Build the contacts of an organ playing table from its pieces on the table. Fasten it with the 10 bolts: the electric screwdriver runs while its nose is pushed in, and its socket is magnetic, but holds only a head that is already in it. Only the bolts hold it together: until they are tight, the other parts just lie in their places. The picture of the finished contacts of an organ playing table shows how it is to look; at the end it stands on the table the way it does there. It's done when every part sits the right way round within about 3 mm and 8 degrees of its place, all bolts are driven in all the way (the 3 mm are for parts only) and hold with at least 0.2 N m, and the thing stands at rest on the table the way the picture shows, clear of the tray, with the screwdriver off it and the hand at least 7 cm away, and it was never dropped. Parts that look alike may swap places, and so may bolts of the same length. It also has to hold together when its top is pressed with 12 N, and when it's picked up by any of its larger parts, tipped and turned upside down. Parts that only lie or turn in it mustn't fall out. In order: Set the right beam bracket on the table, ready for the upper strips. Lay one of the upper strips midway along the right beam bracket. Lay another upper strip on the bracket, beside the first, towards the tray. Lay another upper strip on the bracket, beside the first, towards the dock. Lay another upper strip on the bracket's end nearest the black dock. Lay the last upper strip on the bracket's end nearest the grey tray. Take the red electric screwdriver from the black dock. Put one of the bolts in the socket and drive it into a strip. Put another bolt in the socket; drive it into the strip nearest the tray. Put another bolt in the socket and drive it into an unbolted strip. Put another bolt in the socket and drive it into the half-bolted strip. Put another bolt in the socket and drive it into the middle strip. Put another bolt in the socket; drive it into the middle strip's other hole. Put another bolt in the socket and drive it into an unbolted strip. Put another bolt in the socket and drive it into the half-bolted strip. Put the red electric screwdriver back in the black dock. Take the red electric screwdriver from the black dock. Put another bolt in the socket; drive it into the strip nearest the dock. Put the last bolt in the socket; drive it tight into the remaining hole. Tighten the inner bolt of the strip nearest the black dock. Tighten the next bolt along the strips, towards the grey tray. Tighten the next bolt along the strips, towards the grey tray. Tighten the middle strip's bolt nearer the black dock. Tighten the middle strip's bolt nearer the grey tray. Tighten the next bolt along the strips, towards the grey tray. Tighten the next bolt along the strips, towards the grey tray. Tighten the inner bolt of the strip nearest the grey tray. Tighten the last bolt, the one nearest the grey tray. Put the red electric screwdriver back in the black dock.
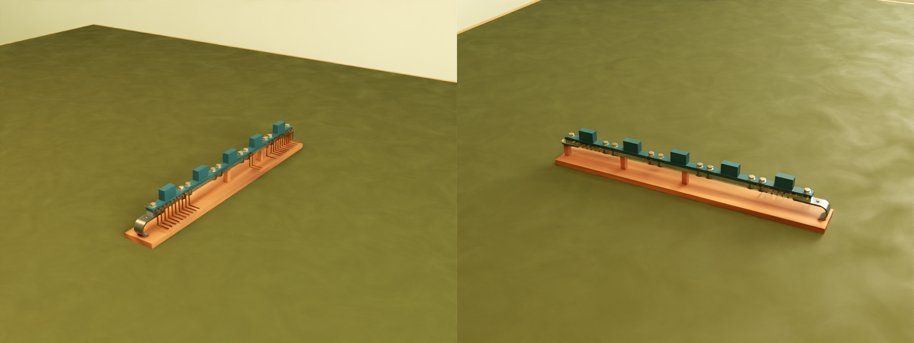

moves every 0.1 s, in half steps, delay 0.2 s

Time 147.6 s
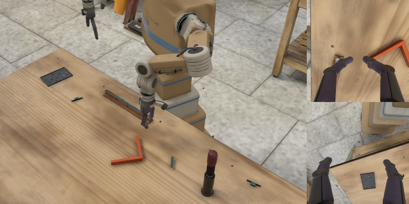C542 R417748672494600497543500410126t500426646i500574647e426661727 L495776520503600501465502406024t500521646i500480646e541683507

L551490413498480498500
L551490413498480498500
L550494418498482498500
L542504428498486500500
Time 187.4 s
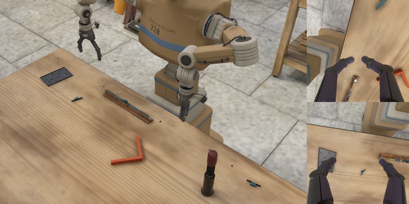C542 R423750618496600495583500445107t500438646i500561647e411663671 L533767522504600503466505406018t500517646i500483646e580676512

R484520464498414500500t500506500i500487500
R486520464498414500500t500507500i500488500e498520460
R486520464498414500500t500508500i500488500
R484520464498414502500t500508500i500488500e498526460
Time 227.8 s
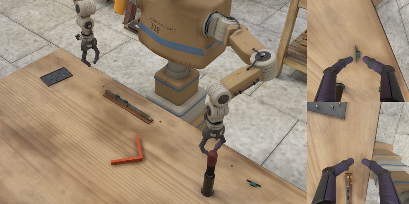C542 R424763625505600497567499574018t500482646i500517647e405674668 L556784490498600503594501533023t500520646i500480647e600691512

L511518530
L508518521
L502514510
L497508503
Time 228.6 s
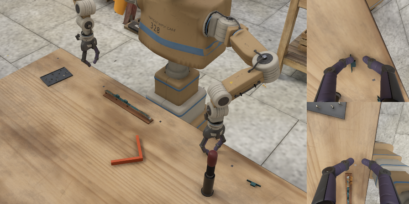C542 R424763625505600497567499574018t500482646i500517647e405674668 L557789495498600503594501533021t500520646i500483645e602694513

L476500495
L481498490
L490496482
L500496480
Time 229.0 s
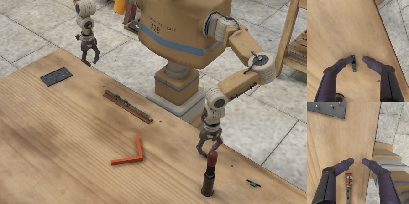C542 R424764625505600497567499574018t500482646i500517647e405674668 L554791494498600503594501533023t500520646i500480647e598694512

L504498481
L506498489
hold
hold
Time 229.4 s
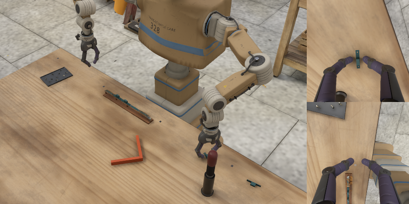C542 R424763625505600497567499574018t500482646i500517647e405674668 L553791490498600503594501533023t500520646i500480647e596695511

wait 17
Lt500499501i500502500
Lt500496501i500505500
Lt500496500
Lt500494500i500505500
Lt500494500i500505500
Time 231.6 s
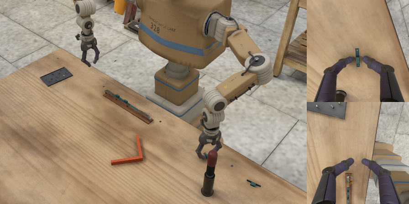C542 R424763625505600497567499574018t500482646i500517647e405674668 L553791489498600503594501533021t500519646i500482647e596695511

Lt500495500i500505500
Lt500494500i500505500
Lt500495500i500505500
Lt500498499i500503499
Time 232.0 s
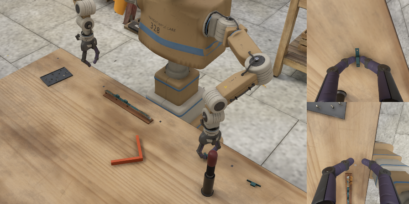C542 R424763625505600497567499574018t500482646i500517647e405674668 L553791489498600503594501533008t500512646i500488647e596695511

Lt500496497i500508496
Lt500493496i500512494
Lt500491496i500513494
hold
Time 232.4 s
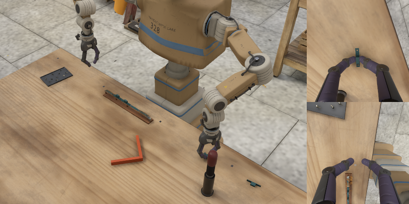C542 R424764625505600497567499574018t500482646i500517647e405674668 L553791489498600503594501533004t500510646i500489647e596695511

hold
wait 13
L500488502
L500476502
L498458502
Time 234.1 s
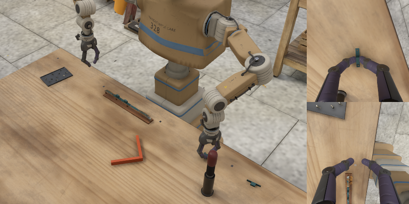C542 R424764625505600497567499574018t500482646i500517647e405674668 L553791489498600503594501533003t500510646i500490646e596695511

L497444505500502500500
L485442515500516500500e492470500
Re499500496 L468452531500534500500e479462498
L445468550500554500500
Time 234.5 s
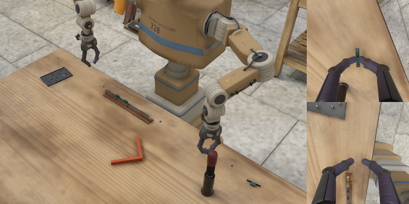C542 R424764625505600497567499574018t500482646i500517647e405674668 L552782489498600503595502532003t500510646i500490646e597692511

L432484566500572500500
L426488573500580500500e437482493
L424492577502582500500
L424492575502582500500
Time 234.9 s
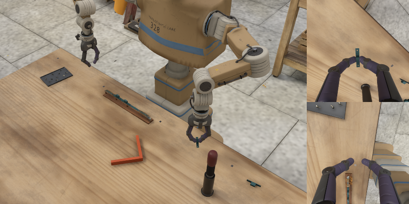C542 R424764625505600497567499574018t500482646i500517647e405674668 L541777500499600503599502489003t500510646i500490646e592686511

L422494576502584502500
L422494574500584502500e414486508
L420494574500586502500
L421492572500584502500
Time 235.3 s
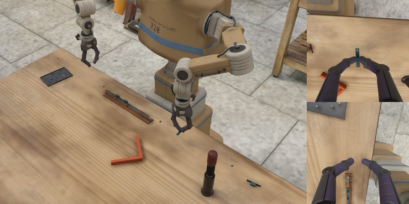C542 R424764625505600497567499574018t500482646i500517647e405674668 L526776515501600504576502435003t500510646i500490646e576683510

L424492574502582502500
L424492574502580502500
L422494574500582502500e407486542
L423494572500582502500
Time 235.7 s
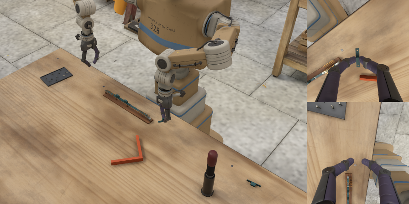C542 R424764625505600497567499574018t500482646i500517647e405674668 L509775530503600503525502403003t500510646i500490646e557680514

L423494572498582502500
L427494571500578502500
L429496570500576502500
L441506560500558502500
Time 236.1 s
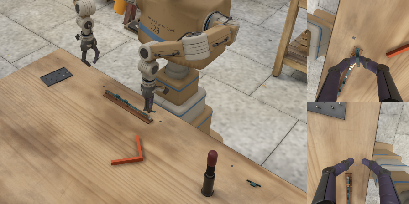C542 R424764625505600497567499574018t500482646i500517647e405674668 L493774544503600501466502406003t500510646i500490646e539678523

L455516546500538502500
L470524531500520502500
L480528521
L486526513
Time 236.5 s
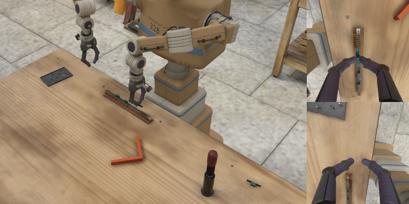C542 R424764625505600497567499574018t500482646i500517647e405674668 L481776555504600500434503425003t500510646i500490646e525679535

L491516508
L497508505
hold
hold
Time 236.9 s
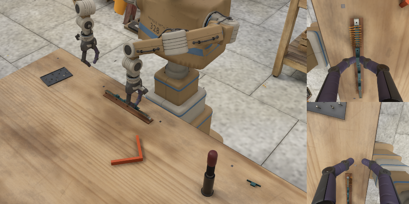C542 R424764625505600497567499574018t500482646i500517647e405674668 L478781558503600500433502426003t500510646i500490646e521683539

hold
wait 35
L502502502498500500500
L502506500
L502506500
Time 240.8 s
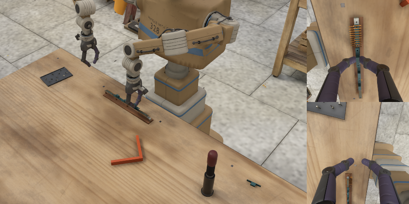C542 R424764625505600497567499574018t500482646i500517647e405674668 L478782558503600500433502426003t500510646i500490646e521683539

L502506500500498500500
L502504500
L504502499
L504502499
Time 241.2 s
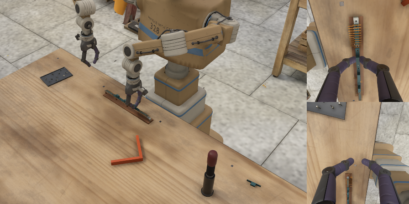C542 R424764625505600497567499574018t500482646i500517647e405674668 L477784558503600499434502425003t500510646i500490646e520684539

hold
hold
L502498500
hold
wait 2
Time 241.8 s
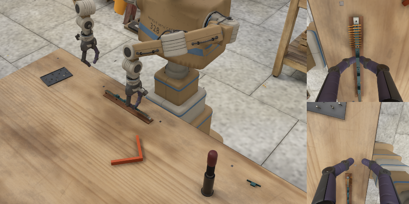C542 R424764625505600497567499574018t500482646i500517647e405674668 L477784558503600499434502425003t500510646i500490646e520685539

L504498501
hold
hold
L502496500
hold
L500496502
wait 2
L502498502
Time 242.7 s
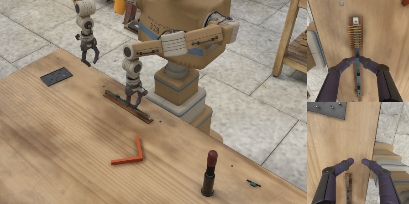C542 R424764625505600497567499574018t500482646i500517647e405674668 L477784558503600499434502425003t500510646i500490646e520685539

L502500502
hold
hold
hold
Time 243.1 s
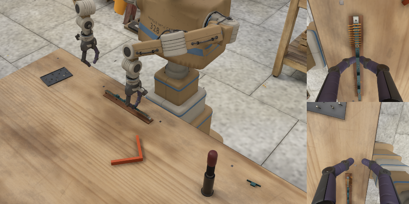C542 R424764625505600497567499574018t500482646i500517647e405674668 L477784558503600499434502425003t500510646i500490646e520685539

hold
hold
hold
hold
hold
hold
hold
hold
hold
hold
hold
hold
hold
hold
Li500511495
hold
hold
hold
hold
hold
hold
hold
hold
hold
Lt500491496
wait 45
Lt500493497i500509496
Lt500497499i500504499
Lt500501500i500499500
Lt500503500i500497500
Lt500505500i500495500
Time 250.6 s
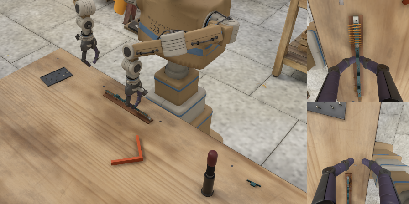C542 R424764625505600497567499574018t500482646i500517647e405674668 L477784558503600499434502425003t500510646i500490646e520685539

Lt500507500i500494500
Lt500505500i500496500
hold
hold
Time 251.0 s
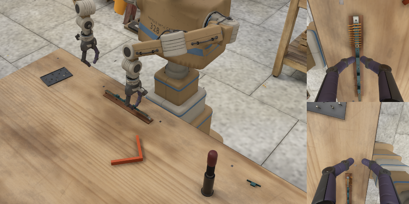C542 R424764625505600497567499574018t500482646i500517647e405674668 L477784558503600499434502425013t500515646i500485646e520685539

hold
L504496499
L504486499
L502470502
L502454502
L502444502
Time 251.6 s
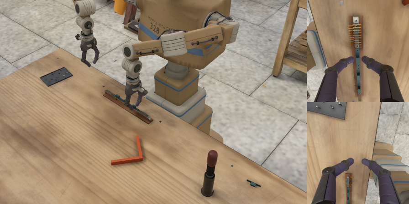C542 R424764625505600497567499574018t500482646i500517647e405674668 L477783558503600499434502425018t500518646i500483646e520684539

L504452501
L504466501
L502482502
hold
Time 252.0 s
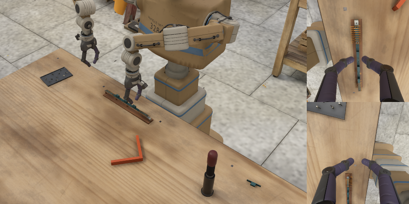C542 R424764625505600497567499574018t500482646i500517647e405674668 L477774558503600499434501425018t500518646i500483646e522678539

hold
L504498499
hold
hold
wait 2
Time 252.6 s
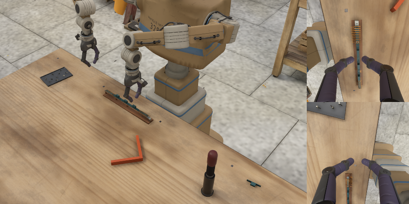C542 R424764625505600497567499574018t500482646i500517647e405674668 L477772558503600499434502425018t500518646i500483646e522677539

B500503500
B500514499
B500528499
L507498496500500500500 B500536499
B500533499
